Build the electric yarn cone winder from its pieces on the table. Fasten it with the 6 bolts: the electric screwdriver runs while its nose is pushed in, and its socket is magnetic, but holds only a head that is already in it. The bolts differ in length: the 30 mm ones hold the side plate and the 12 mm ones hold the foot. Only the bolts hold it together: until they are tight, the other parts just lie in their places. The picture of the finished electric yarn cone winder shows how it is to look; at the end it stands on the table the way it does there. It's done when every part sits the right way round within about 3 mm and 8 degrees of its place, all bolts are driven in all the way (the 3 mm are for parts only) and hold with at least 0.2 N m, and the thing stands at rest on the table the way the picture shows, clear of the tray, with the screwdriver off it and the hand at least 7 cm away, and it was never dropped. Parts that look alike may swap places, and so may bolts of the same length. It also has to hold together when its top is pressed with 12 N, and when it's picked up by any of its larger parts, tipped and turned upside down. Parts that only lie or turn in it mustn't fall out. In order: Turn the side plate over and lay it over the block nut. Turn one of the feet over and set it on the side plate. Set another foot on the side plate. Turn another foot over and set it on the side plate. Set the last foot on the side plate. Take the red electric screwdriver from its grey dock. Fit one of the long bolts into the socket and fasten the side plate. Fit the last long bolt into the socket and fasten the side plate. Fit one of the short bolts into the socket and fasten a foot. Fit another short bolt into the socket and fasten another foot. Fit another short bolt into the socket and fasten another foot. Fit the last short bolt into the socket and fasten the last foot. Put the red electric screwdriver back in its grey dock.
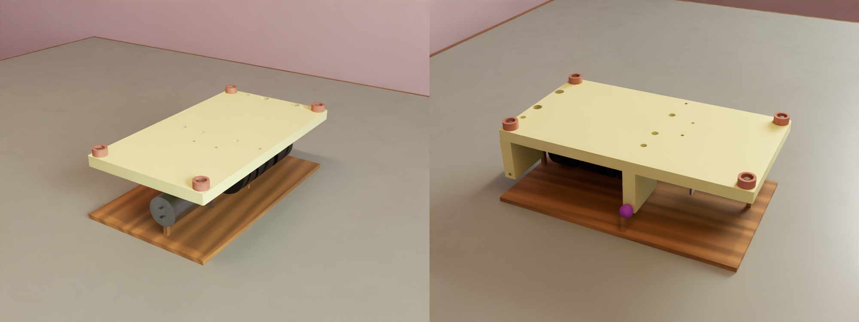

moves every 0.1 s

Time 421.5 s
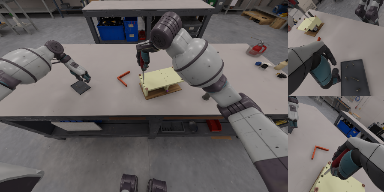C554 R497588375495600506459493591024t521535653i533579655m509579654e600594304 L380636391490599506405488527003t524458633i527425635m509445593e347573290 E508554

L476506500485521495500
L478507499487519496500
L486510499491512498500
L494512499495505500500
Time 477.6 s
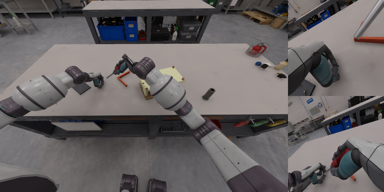C554 R454605384420560507510501599024t522535653i533579655m510579654e576625288 L410651392511599501501501400000t524452633i528432635m508446593e342585269 E508554

hold
Lt500500499i500501499
Lt500498498i500503498m500500498
Lm501500496
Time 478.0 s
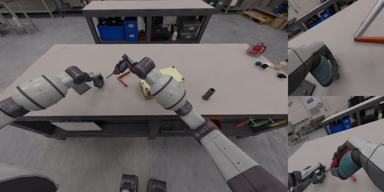C554 R454605384420560507510501599024t522535653i533579655m510579654e576625288 L410651392511599501501501400000t524451633i528434635m508446592e342585269 E508554

hold
Lm500500496
Lm500500496e504512495
hold
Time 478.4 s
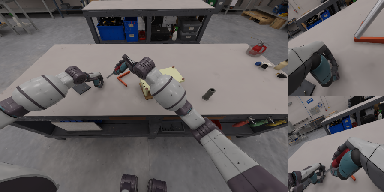C554 R454605384420560507510501599024t522535653i533579655m510579654e576625288 L410651392511599501501501400000t524451632i528434635m509446587e342587268 E508554

L500497500501500500500m500500497
L498492501501501500500m500499497
L498487501500501496500
L498484503499501491500m500499497
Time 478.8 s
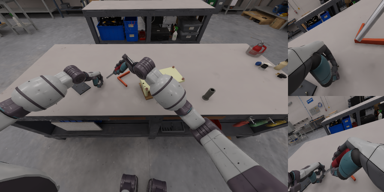C554 R454605384420560507510501599024t522535653i533579655m510579654e576625288 L410648392513599502500502400000t524451632i528434635m509445583e342587267 E508554

Ri498484495 L498484503499500487500
L498485503498500485500
L498487502498500484500
L497489503498500484500
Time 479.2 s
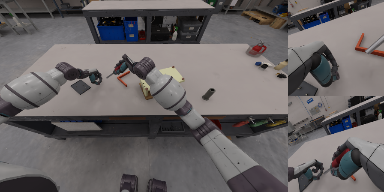C554 R454605384420560507510501599024t522535653i534579655m510579654e576625288 L410642394531595499500499400000t524451632i528434635m509444581e339583266 E508554

L498493503499501484500i500502499m500500501
L498496502499501484500t500499499
L498498502499500483500
L498498501498500483500
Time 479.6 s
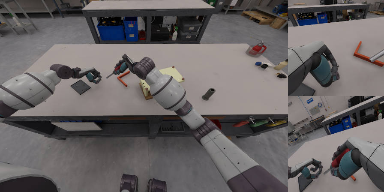C554 R454605384420560507510501599024t522535653i534579655m510579654e576625288 L410639394551586497499498400000t524451632i528435635m509445582e339583264 E508554

L499501501498501484500
L500502502499501484500
L500503502499500486500m500501501
L500501501499500489500t501498500
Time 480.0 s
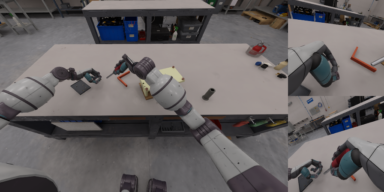C554 R454605384420560507510501599024t522535653i534579655m510579654e576625288 L411640395569573495497496400000t524451632i528435635m509445582e341589262 E508554

L500499500500500494500
Rm499490496 L501500500500500497500
L500500500
hold
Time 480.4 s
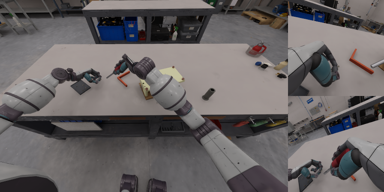C554 R454605384420560507510501599024t522535653i534579655m509579654e576625288 L411639395573568495497496400000t524451633i528435635m509446583e342592262 E508554

Rt505527491
Lt500498499
hold
hold
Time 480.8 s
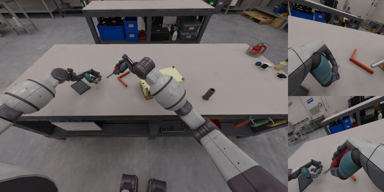C554 R454605384420560507510501599024t522535653i534579655m509579654e576625288 L411639395573568495497496400000t524451633i528435635m509446583e342592262 E508554

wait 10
Li500501500
hold
hold
hold
